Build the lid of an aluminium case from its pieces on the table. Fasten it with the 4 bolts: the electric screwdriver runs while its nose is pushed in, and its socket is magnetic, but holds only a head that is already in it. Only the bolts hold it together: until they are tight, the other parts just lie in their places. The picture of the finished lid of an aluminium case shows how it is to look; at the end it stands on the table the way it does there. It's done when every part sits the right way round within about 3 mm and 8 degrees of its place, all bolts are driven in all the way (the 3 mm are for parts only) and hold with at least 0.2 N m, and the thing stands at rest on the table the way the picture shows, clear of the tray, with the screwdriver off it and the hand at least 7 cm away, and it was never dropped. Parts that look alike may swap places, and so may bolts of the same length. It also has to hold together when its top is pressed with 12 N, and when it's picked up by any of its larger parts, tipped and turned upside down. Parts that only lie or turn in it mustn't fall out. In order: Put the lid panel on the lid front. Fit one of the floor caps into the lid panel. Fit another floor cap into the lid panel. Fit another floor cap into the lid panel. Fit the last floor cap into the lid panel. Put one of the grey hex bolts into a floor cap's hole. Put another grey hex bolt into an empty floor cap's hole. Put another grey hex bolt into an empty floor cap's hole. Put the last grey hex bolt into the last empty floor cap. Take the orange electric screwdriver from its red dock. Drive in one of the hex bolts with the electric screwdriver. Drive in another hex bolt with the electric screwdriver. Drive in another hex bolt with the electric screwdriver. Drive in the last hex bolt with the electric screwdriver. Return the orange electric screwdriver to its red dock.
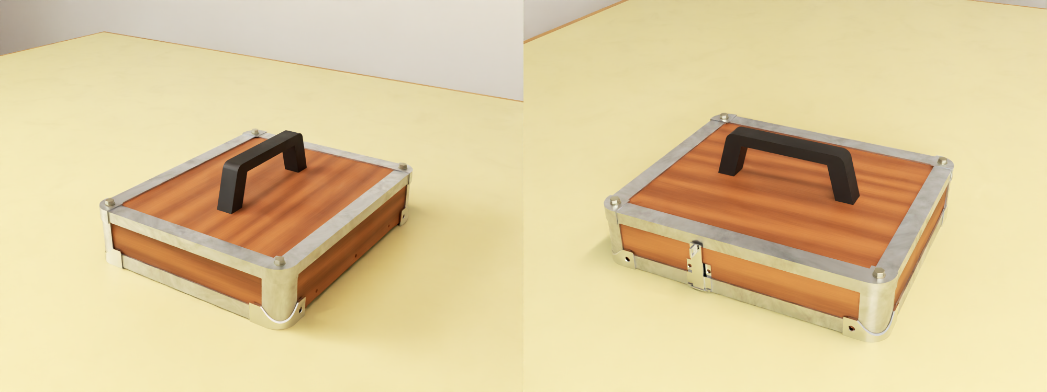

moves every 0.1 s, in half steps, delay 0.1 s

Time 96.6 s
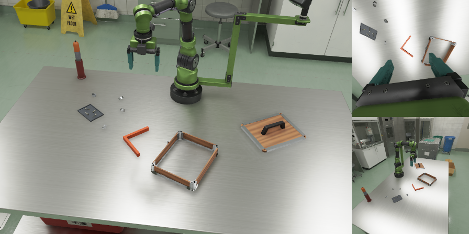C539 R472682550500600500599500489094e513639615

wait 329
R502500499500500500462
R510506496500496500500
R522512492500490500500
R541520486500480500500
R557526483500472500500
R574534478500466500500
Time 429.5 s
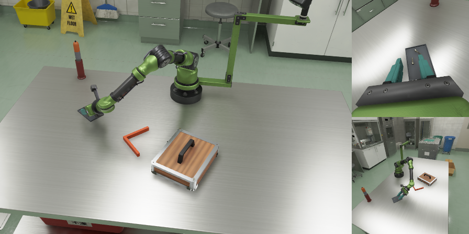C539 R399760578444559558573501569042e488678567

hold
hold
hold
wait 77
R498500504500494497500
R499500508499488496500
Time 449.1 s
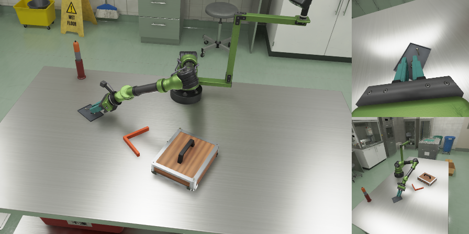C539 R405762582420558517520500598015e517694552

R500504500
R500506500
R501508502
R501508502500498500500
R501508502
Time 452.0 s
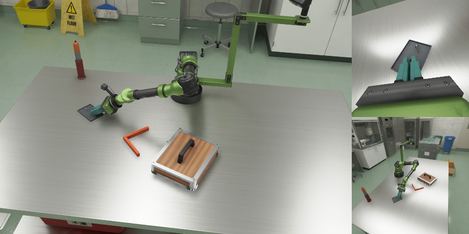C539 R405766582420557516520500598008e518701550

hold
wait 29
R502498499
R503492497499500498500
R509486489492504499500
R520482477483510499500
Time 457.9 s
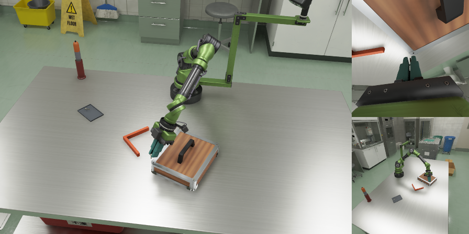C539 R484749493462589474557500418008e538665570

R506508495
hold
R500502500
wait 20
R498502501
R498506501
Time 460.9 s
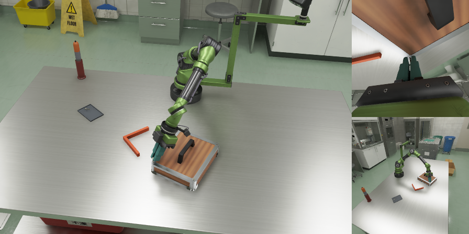C539 R485752492463589473554497416008e539667569

hold
R501506502
hold
R503504503
hold
R503504503
R504504502
hold
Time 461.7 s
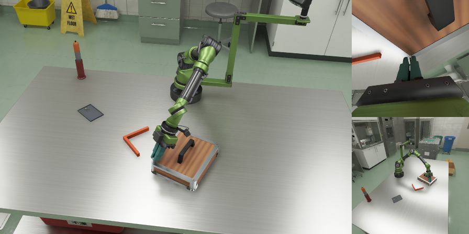C539 R485752492463589473554497416008e539667569

R501500502
R501500502
R501502502
R500504500
R500504500
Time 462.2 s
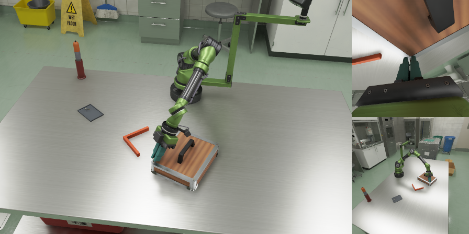C539 R485753492463589473554497416008e539667569

R500504500
hold
R500502500
hold
hold
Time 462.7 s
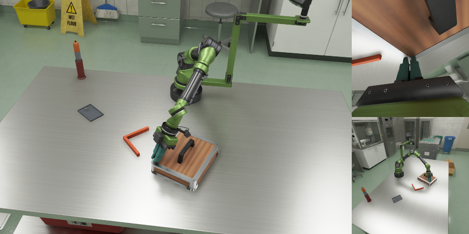C539 R485754492463589473554497416008e539667568

hold
hold
Re486492502
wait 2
R500500500
hold
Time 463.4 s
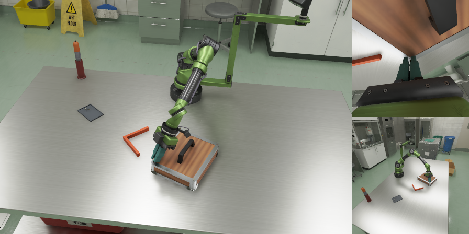C539 R485754492463589473554497416008e537666569

R500500500500500500514
R500500500500500500507
hold
hold
hold
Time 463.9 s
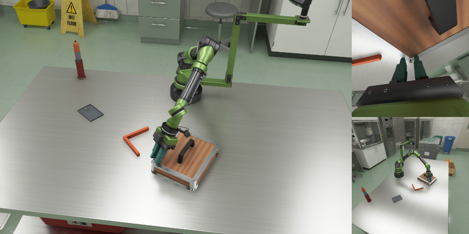C539 R485754492463589473554497416022e537666569

hold
hold
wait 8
R500498500
R501492502
R504486502498500501515
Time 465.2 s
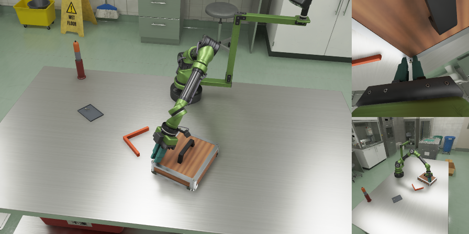C539 R485754492463589473554497416015e537666569

R505482503
R505480503
R504480502
R503486500
hold
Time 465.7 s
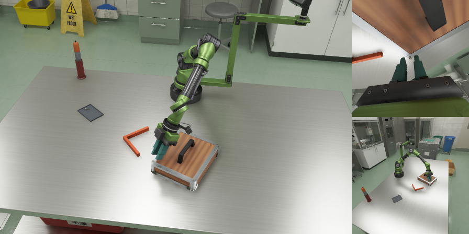C539 R487749493462589473554497416030e539664571

hold
R500500500
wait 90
R500500500500500500512
R494500505500502497500
R484500512
R466500522500504494500
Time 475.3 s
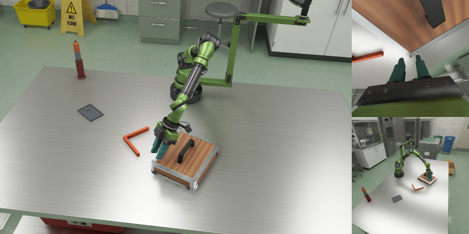C539 R486748493463589473553497415030e538663571

R448500535501506489500
R431502549500510484500
R422504557501510483500
R416502562503512482500
R417500566503512482500
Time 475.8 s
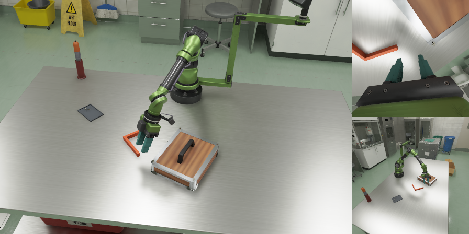C539 R469749505472593476546491412042e526658574

R422498565501512483500
R427498566503514482500
R427500569504514480500
R424502571503514482500
R424502571503514482500
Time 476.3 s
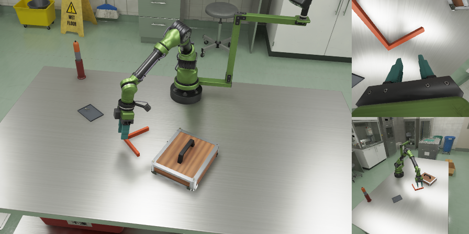C539 R447749524486597481533487406042e508655579

R425498573504514480500
R428498576506514482500
R429498577506514482500
R432500580506514482500
R435502583507514483500
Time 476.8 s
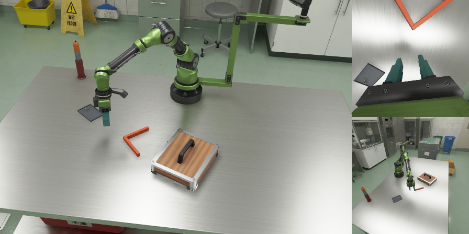C539 R427748545502599486517486403042e492658583

R437506583508514482500
R439508582508514482500
R442514582507514483500
R445522583508512485500
R446532581508512485500
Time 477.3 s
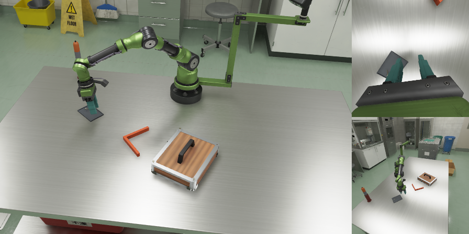C539 R410751567517598492502491400042e474667587

R450540580508512485500
R456542575507512486500
R463538564506510489500
R471530546506508492500
R479522531505504496500e477540510
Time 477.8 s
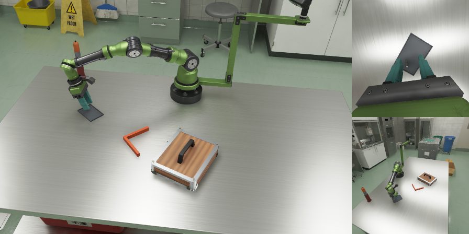C539 R398761587529596496491499400042e457683595

R487514519503502497500
hold
hold
hold
hold
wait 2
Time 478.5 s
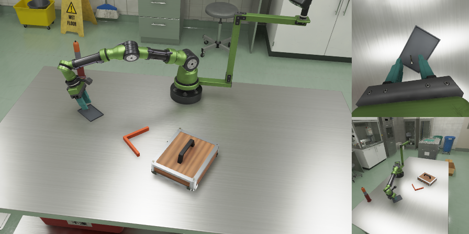C539 R396763590531595497490500401042e454689597

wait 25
R500500500500500500473
hold
R502502499
R502504499
R500506500
R500506500
R500508500
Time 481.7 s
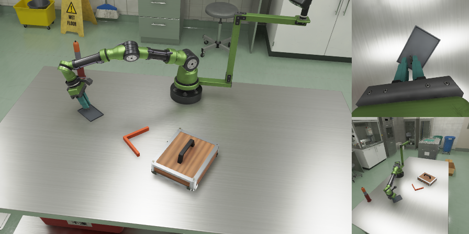C539 R396764590531595497490500401015e454689597

R500510500
R500512500500498500500
R502512499
R502508499
R502506499
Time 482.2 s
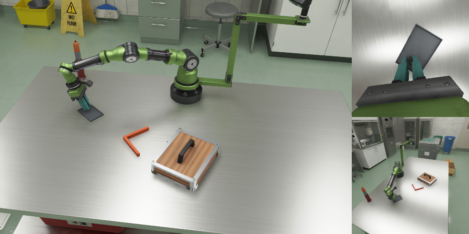C539 R397767590531595497491500400015e453690597

hold
R500502500
R500500500498500501485
hold
R500500500500500500500
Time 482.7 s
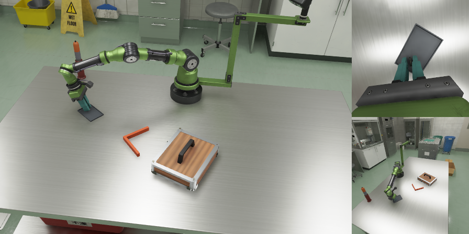C539 R397768590531595497491500400015e453690596

hold
hold
hold
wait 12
R501496502
R503490500
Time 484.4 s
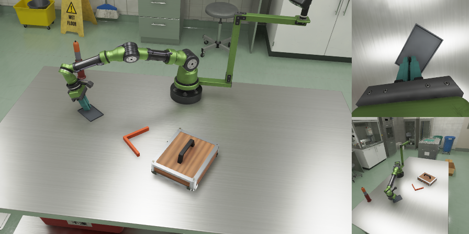C539 R397768590531595497491500400008e453690596

R510482496500492500500
R525474492500482503500
R548472488500472503500
R568472484500460503500
R585478479500450503500
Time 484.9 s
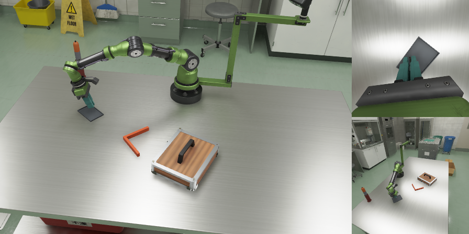C539 R405762588529596502507500400008e459681593

R595486476500446503500
R597494474501444502500
R596500473503442500500e572452480
R592510475503442497500
R588518479505446496500
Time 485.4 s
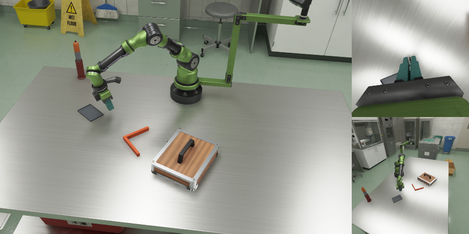C539 R430760581522596515556501417008e479663587

R575524483503456495500
R558530484502466496500
R535528488503478497500
R516522494502490499500
R506516498500496500500
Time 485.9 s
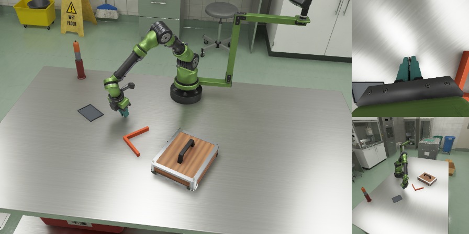C539 R446766577518595525580501440008e489659584

R502510499
R500506497
hold
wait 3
R500502500499500498514
R500502500499500498511
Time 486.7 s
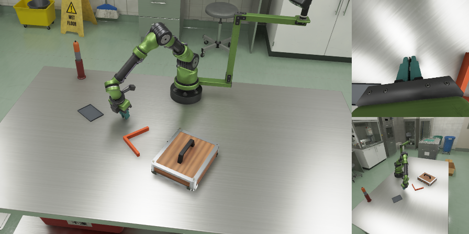C539 R446768577518595525581501441008e488660583

R500502500500500500500
hold
R498500501
R498496501
R497490500500500500523
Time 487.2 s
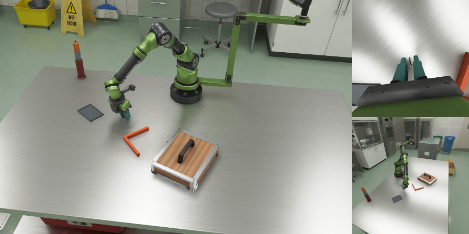C539 R446769577518595525581500441019e488660583

R497486500
R498484501
R500486500
R500490500
R500494500
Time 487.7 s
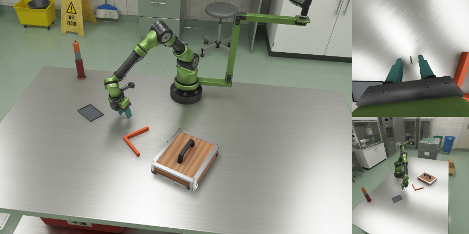C539 R446765577518595525581500441042e489658584

hold
hold
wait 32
R500498500503500497500
R500498500508502493500
R499498498518502487500
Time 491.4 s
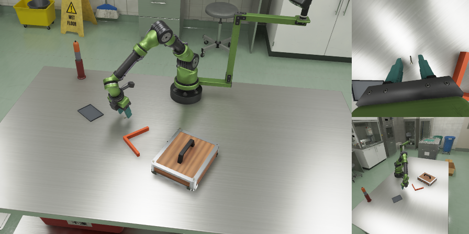C539 R446764577520594526580500441042e489658584

R499498498525502481500
R500496500533502474500
R500496500541502467500
R500496497541502467500
R502496499536502471500
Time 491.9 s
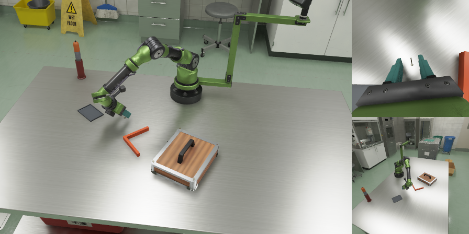C539 R445763577540576551579499439042e481672575

R502496499529502478500
R500498500519502486500
R500500500512502492500
hold
hold
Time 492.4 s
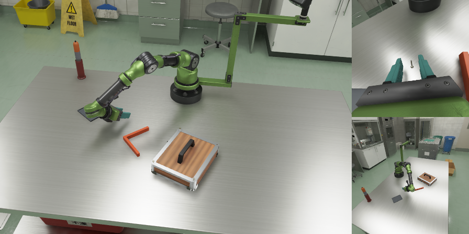C539 R445762576551557564578500438042e474688571

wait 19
R500500500500500500473
hold
R500500500500498500500
R500502500
R502504499
R500506497500498500500
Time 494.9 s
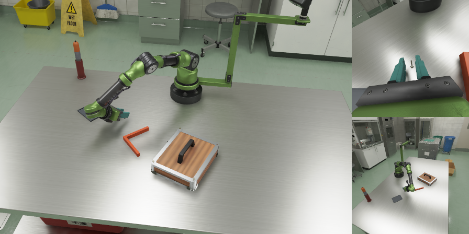C539 R445763576550557564579500438021e474688570

R500508497
R500508500
R500508500500498500500
R499510498
R499510498
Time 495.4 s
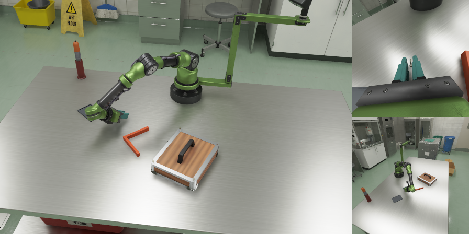C539 R445765576549557565580500440015e474689570

R498508501
R498508501
R500506500
hold
hold
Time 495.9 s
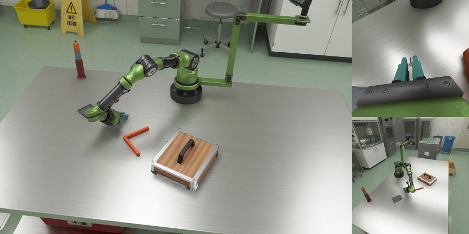C539 R445767576549557565580500440015e474691569

hold
hold
hold
hold
hold
hold
hold
hold
hold
hold
R500502500500500500485
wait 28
R500500503
R500496503
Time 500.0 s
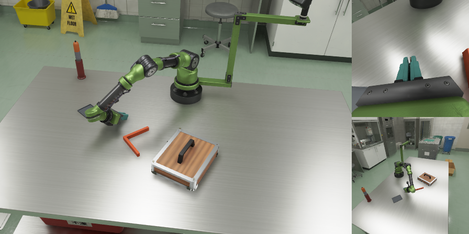C539 R445767576550557565580500440008e474691569

R500490500
R506476492498500504500
R514460485495502507500
R524446476494502511500
R535434470493502514500
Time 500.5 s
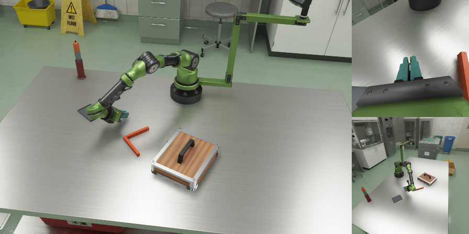C539 R447762574548560564579501439008e476685570

R544430462493504519500
R550430457490504522500
R553436451487506525500
R555444447485506526500
R561458445485506529500e575448520
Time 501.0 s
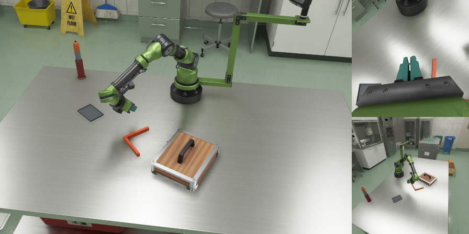C539 R459743564537574556576511436008e493666573

R568472444484508530500
R574484441482510529500
R579492442481510530500
R582496442479510531500
R585500445479510531500
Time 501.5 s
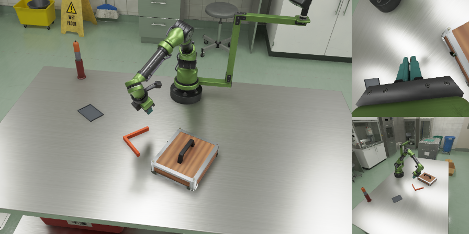C539 R478736548517590541567520428008e512654580

R585500448480510528500
R586498449478510527500
R587498451478510527500
R590500454478510527500
R592502460478510524500
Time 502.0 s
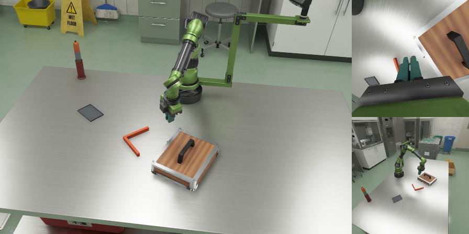C539 R502736533494598521554521419008e528648588

R593504464478510524500
R593510467478510524500
R594516471479510521500
R595520476479508521500e565520505
R594524480480508520500
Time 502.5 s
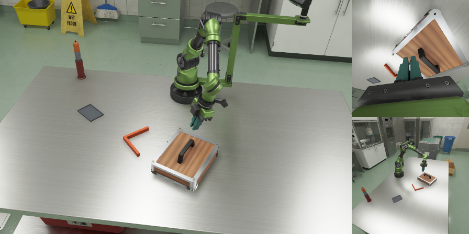C539 R528738524473596503542515410008e542649592

R585528482480508517500e556526497
R575532485482506516500e536524490
R560530490486504512500e524520485
R544526493490504506500e517518486
R524520495493502504500
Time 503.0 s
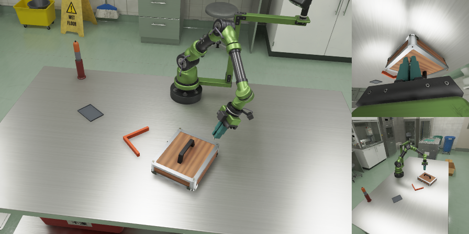C539 R550746519458590490535506406008e555656590

R510514496
R502508499
hold
hold
R500500500
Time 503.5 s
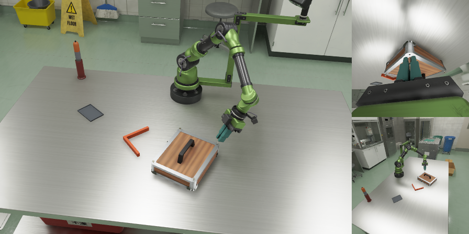C539 R553749519456589487534503406008e557658589

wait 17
R500502500
R498504501
R498506501
R498508501
R500510500
R500510500
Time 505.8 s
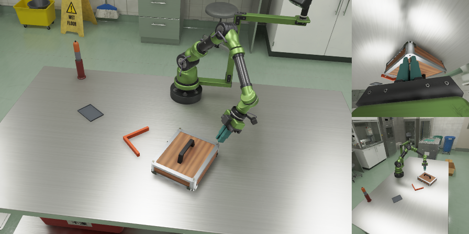C539 R553750519456589487534503406008e557658589

R500508500
R500506500
hold
R497504500
hold
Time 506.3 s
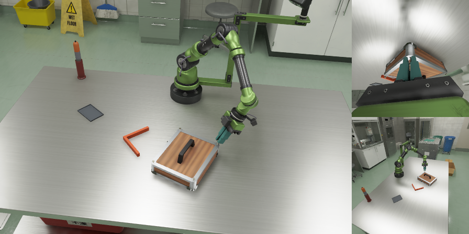C539 R553752519456589487534503406008e558659588

R497502500
R497502500
hold
R497502500
R496502498
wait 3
R497502500
